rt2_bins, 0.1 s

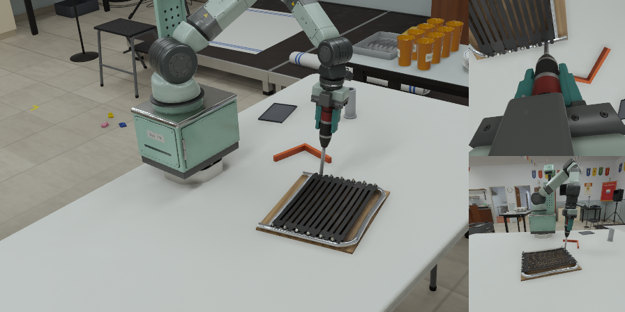R 388 185 182, -8 -8 -99, -97 -22 10, 37. Camera 1361 -1194 1006, -62 63 -47, 74 67 -8

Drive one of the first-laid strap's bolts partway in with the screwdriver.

0 124 125 129 132 124 128 254
